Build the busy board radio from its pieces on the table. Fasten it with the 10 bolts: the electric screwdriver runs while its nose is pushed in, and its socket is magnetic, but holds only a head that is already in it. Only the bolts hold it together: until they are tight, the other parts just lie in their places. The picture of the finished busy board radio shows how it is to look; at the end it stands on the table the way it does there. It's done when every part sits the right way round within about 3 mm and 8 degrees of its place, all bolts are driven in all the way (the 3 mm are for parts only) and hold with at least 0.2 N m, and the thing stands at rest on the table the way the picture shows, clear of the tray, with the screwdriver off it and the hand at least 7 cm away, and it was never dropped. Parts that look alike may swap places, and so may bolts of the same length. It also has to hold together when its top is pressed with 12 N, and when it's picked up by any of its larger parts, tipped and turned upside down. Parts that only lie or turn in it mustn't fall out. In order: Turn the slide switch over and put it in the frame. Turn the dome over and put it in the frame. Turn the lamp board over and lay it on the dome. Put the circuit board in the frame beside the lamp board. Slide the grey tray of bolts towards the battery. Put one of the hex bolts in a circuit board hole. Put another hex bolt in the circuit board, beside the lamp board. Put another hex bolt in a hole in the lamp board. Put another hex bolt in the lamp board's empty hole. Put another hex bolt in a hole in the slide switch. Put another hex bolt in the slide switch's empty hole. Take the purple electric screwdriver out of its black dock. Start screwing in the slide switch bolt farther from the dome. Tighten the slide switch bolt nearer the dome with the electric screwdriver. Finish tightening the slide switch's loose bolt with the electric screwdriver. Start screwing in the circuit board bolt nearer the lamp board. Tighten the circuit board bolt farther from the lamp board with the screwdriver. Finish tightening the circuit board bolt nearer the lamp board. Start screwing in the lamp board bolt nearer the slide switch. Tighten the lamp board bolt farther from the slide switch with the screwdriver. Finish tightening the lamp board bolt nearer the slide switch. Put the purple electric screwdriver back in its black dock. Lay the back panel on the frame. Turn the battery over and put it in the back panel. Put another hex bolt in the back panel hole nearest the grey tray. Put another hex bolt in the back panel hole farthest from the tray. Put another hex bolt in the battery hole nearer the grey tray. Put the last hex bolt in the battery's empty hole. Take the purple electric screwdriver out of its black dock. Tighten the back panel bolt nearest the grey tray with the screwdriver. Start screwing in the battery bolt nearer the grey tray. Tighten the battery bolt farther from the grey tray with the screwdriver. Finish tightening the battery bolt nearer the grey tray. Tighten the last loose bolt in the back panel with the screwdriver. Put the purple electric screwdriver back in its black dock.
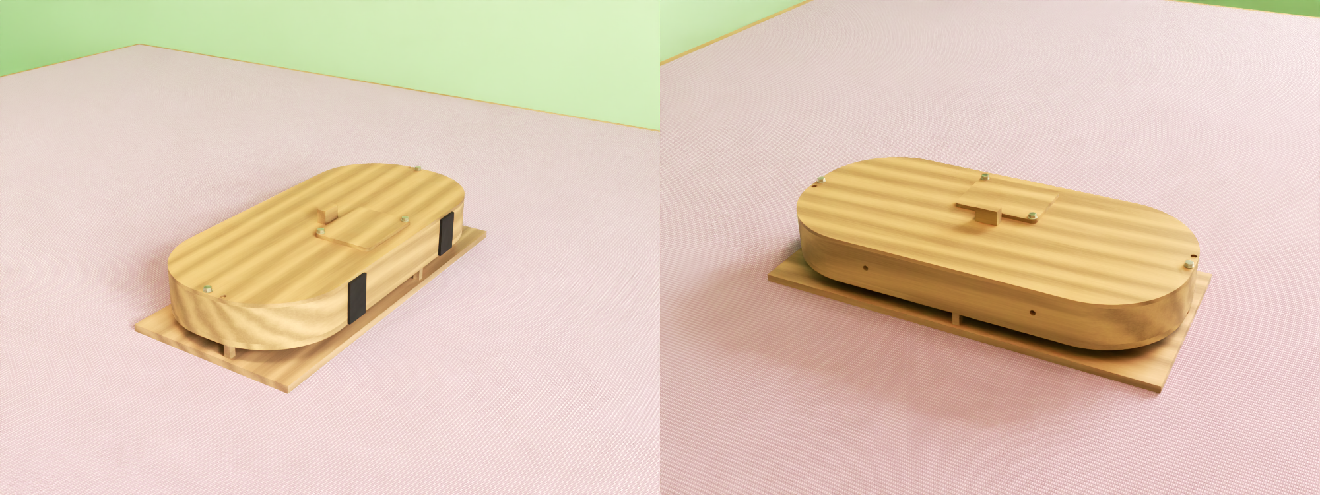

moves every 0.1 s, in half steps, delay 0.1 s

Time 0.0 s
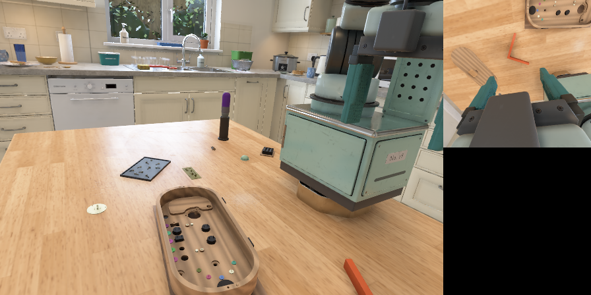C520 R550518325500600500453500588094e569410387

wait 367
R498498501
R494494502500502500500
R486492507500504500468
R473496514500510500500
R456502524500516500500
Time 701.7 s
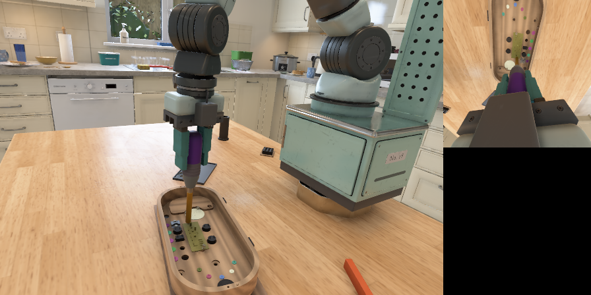C520 R489551366498600501422499437035e521427404

R497500503497464499500
R498500501500462500500
R498500501500462500500
R498500501500460500500
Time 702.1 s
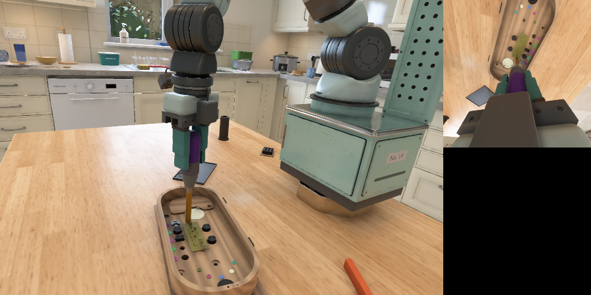C520 R488551366500600500441500419035e518428408

R500500500498466501500
R500500500500480500500
hold
R500502500
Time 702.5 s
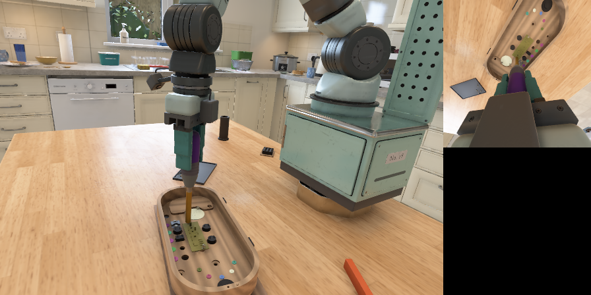C520 R488551366500600500461500408035e517429410

hold
hold
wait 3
Re504498492
hold
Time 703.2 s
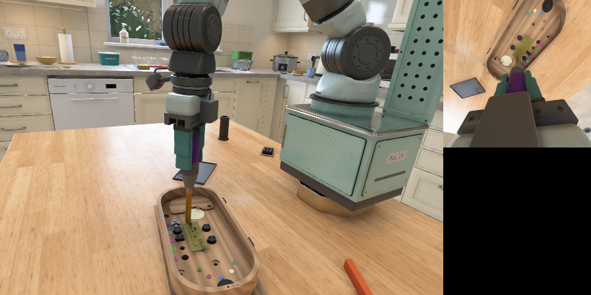C520 R488551366500600500461500408035e517429410

hold
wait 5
R500504500
R500506500
R500508500
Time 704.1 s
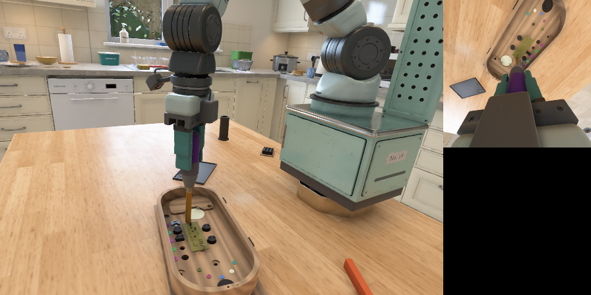C520 R488551366500600500461500408035e517429409

R500510500
hold
hold
hold
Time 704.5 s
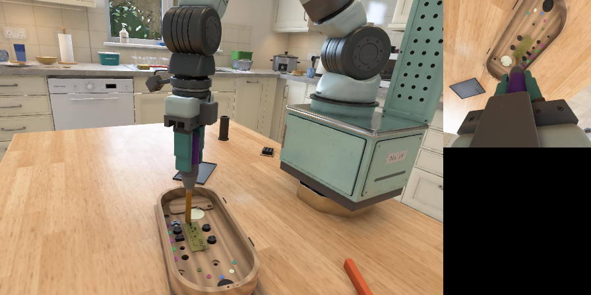C520 R488551366500600500461500408035e517429409

hold
hold
hold
hold
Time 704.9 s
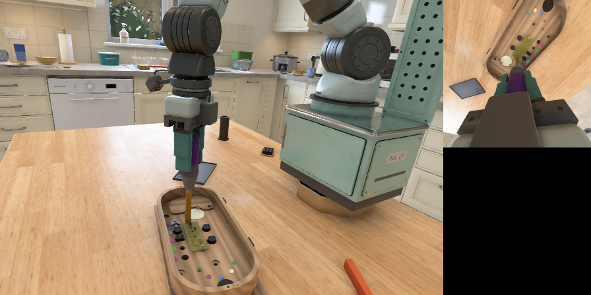C520 R488551366500600500461500408035e516429409

R500504500
R501502502
R501500502
R501498502
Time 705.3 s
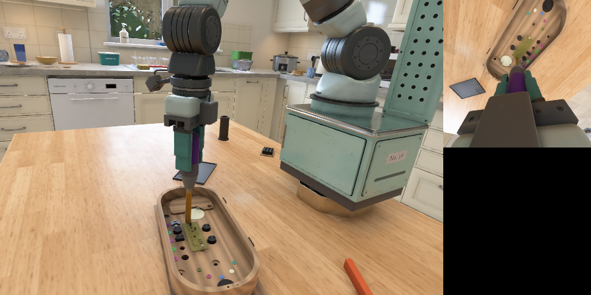C520 R488551366500600500461500408035e517429409

hold
hold
hold
hold
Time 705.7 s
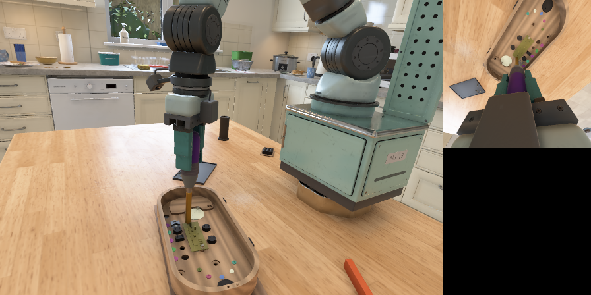C520 R488551366500600499461500408035e517429410

hold
hold
hold
hold
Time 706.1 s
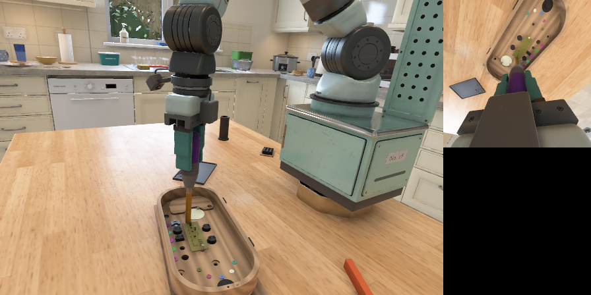C520 R488551366500600499461499408035e517429410

hold
hold
hold
hold
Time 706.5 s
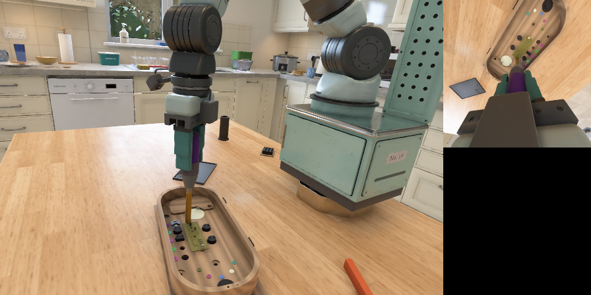C520 R488551366500600499461499408035e517429410

hold
hold
hold
hold
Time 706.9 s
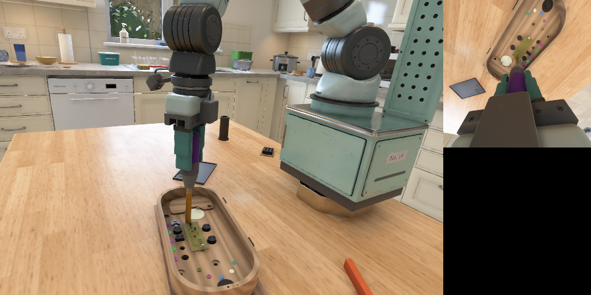C520 R488551366500600499461499408035e517429410

hold
hold
hold
hold
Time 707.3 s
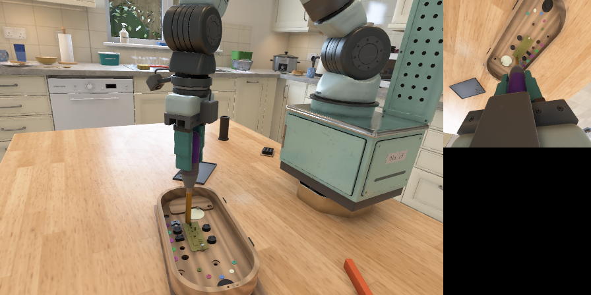C520 R488551366500600499461499408035e517429410

hold
hold
hold
hold
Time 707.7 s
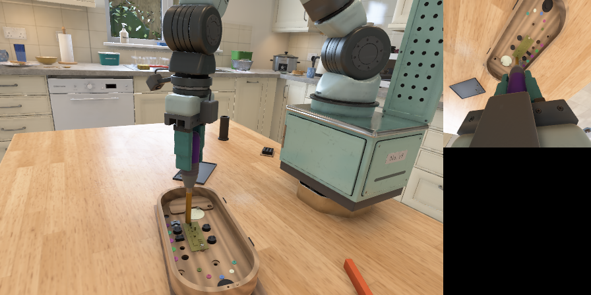C520 R488551366500600499461499408035e517429410

hold
hold
hold
R501500502500500500500
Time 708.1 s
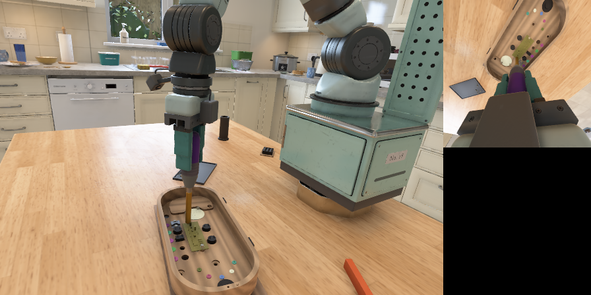C520 R488551366500600499461499408035e517429409

R501502504499500503500
R505502507495500504500
R504500511491500503500
R507502519485500505500
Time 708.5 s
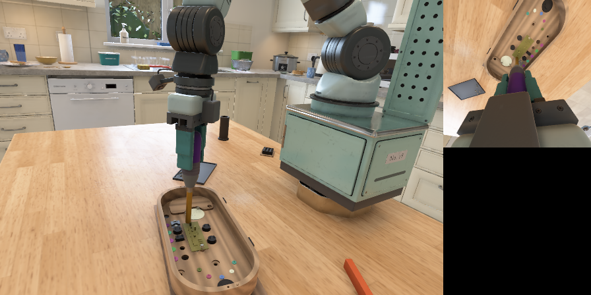C520 R489551367498600496461496408035e518428410

R511502524482500509500
R514504527476500511500
R513504529476500511500
R513504529476500511500
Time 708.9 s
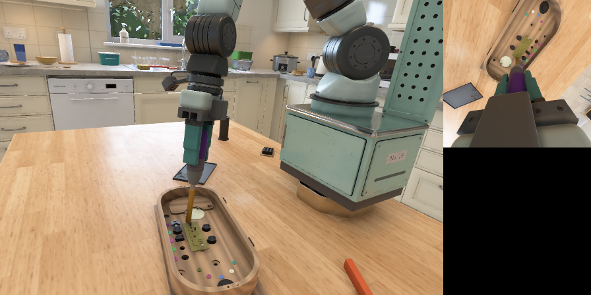C520 R491551372492598481462479410035e521425417

R511506530474500511500
R510506528476500509500
R509508524481500507500
R507510519486500507500
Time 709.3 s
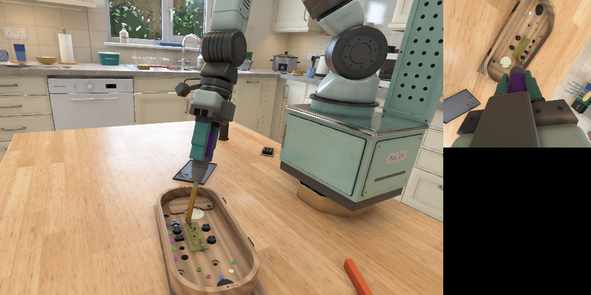C520 R493553378485592463464460416035e521425426

R504510511491500505500
R503506508496500501500
R501500504
R501492504
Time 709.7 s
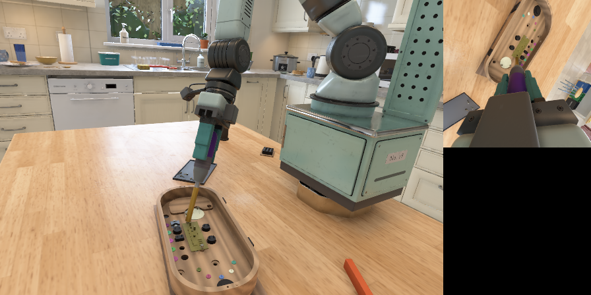C520 R494554380482588457466453419035e520426431

R502488506
R501488504
R501494504
hold
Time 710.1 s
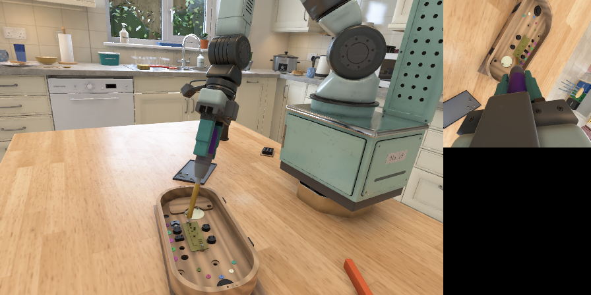C520 R494552381482589458466454418035e522425432

hold
hold
Re502496482
hold
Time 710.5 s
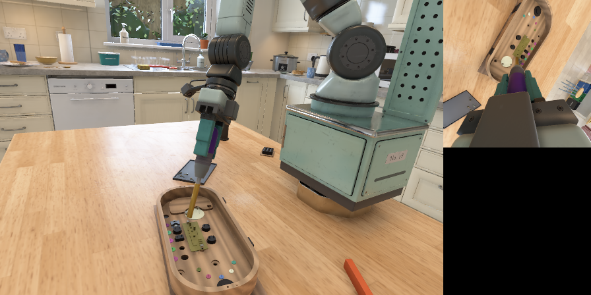C520 R494552381482589458466454418035e522425433

hold
hold
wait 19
R501496497500502500500
R500492494502504499500
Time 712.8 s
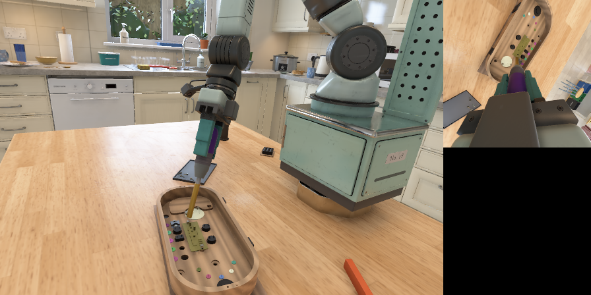C520 R494552381482589458466454418035e522424430

R501488485507508495500
R502488476513514489500
R503488461518524485500
R503488450524532483500
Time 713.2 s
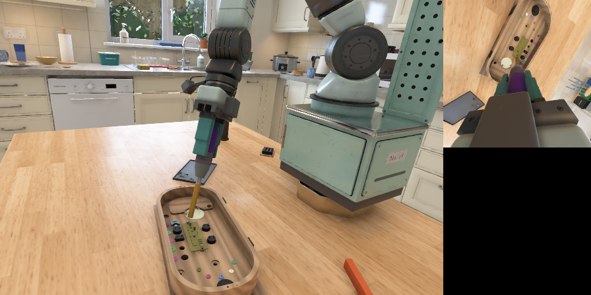C520 R495551378484592465457462418035e524422426

R506488440526538482500
R509486437524540483500
R508488433522542484500
R506488432518540485500
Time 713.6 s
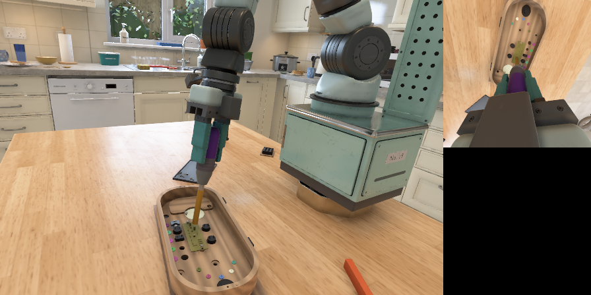C520 R496548365489598486432483429035e527420409

R507490430514538486500
R507492436511534490500
R507496447507528491500
R504498458504520492500
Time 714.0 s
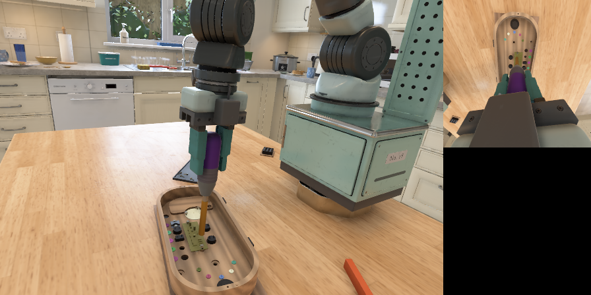C520 R497547351496600498415496448035e527424397

R500500477501512496500
R500500487501506497500
R501500496
R499500498500502500500
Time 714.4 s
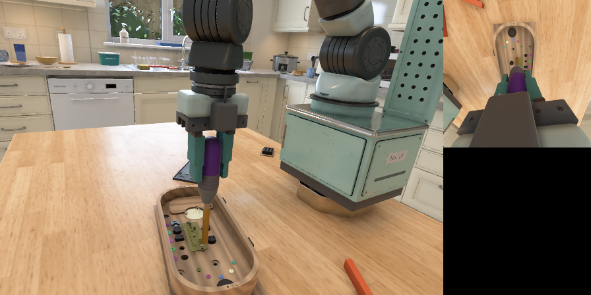C520 R498547347500600500411500455035e526426392

R500498500
hold
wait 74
R499500503
R496502506
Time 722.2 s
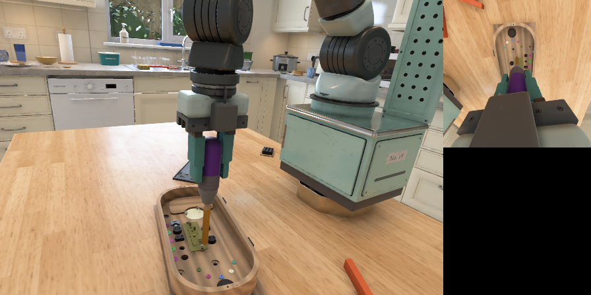C520 R498547347500600500410499456035e526426392

R494506508
R494506508
R496506508
R498504505
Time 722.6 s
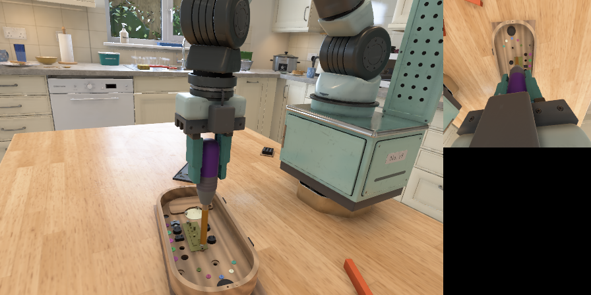C520 R497548348500600500410500456035e525427393

R499502503
hold
R500500500
hold
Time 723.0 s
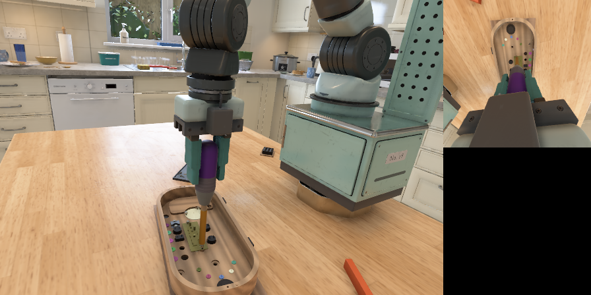C520 R497549349500600500410499456035e524427393

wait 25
R500500500
R500502500
R500504500
R500504500
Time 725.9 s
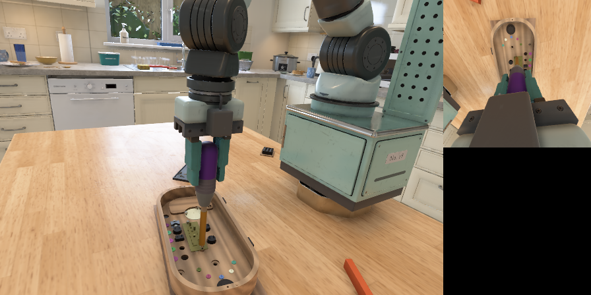C520 R497550349500600500410499456035e524427392

R500504500
R500504500
hold
R500500500501488502500
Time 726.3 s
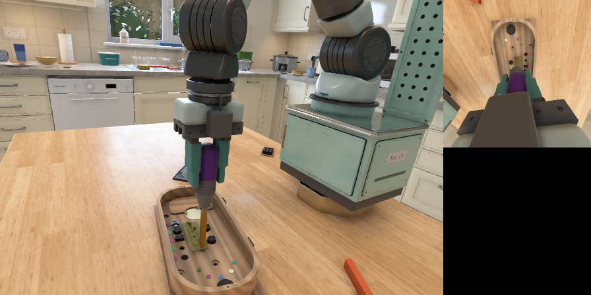C520 R497550349500600500410500456035e524428392

R499500503501472502500
R498500501500464500500
R498500501500462500500
R500500500500464500500
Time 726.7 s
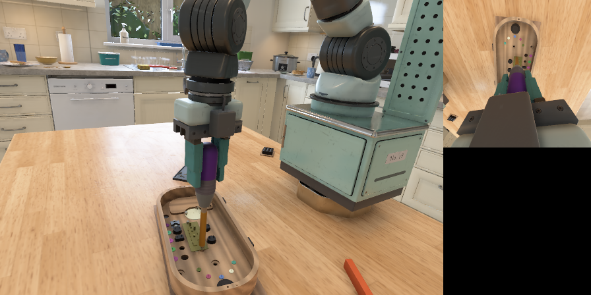C520 R496550349500600500420500440035e523428394

R500500500500464500500
R500500500500464500500
R500500500500464500500
R501500502500466500500
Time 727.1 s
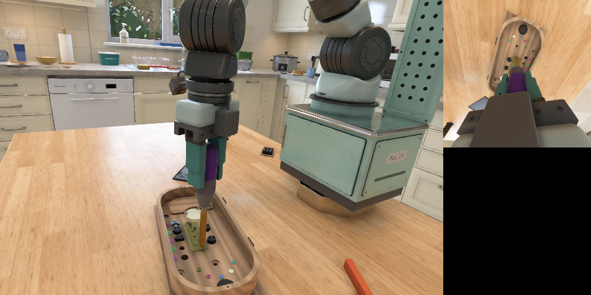C520 R496550349500600500439500421035e521429396

R499500503500464500500
R500500500500466500500
R499500498500466500500
R501500497500464500500
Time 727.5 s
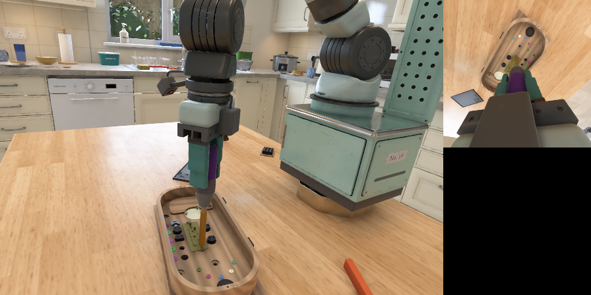C520 R496550349500600499460500408035e519430398

R500500500500462500500
R500500500500458500500
R500500500500460500500
R500500500500474500500
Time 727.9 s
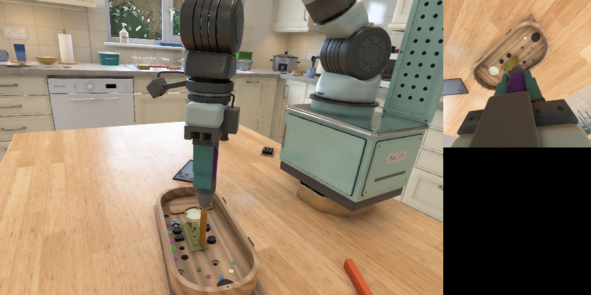C520 R496550349500600500488500401035e517431400

R498500501500488500500
hold
hold
R500500500
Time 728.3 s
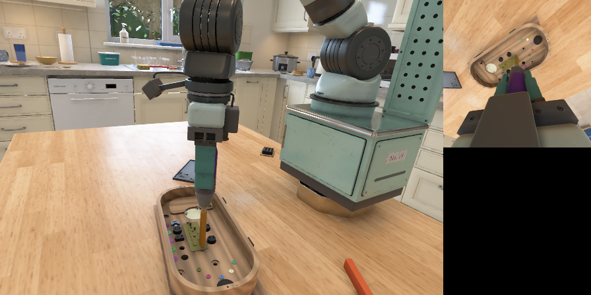C520 R496550349500600500497500400035e516431401

hold
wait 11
R500500500500510500500
R500500500500526500500
R500500500500536500500
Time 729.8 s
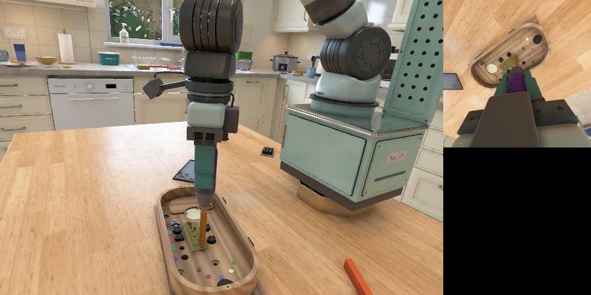C520 R496550349500600500491500400035e516431401

R501500497500538500500
R501500497500540500500
R502500499500542500500
R501500502500542500500
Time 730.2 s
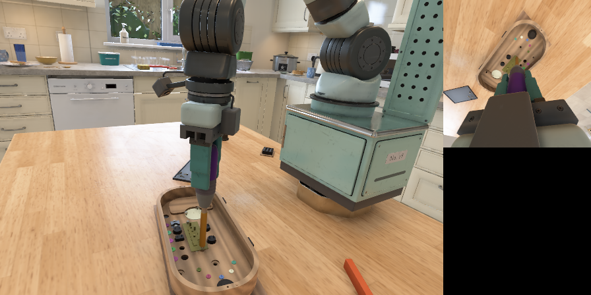C520 R497550349500600500464500407035e518430398

R499498503501540502500
R498500501501540502500
R499500498500542500500
R499500498500540500500
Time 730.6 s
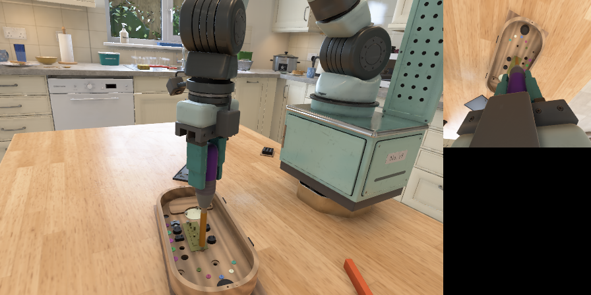C520 R496550349500600500438500421035e521429396

R500500500500540500500
R500500500500540500500
R500498500500540500500
R500498500501532502500
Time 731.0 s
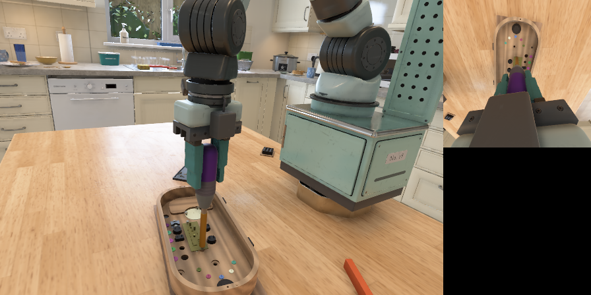C520 R496550349500600500418500442035e522428394

hold
R500500500500504500500
R500500500
hold
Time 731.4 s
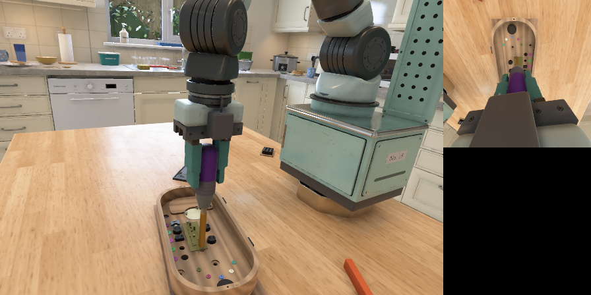C520 R496550349500600500412500452035e524428392

hold
hold
hold
hold
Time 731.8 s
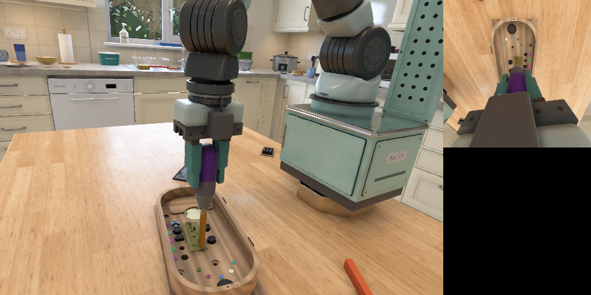C520 R496550349499600500413500452035e524428392

hold
hold
hold
hold
hold
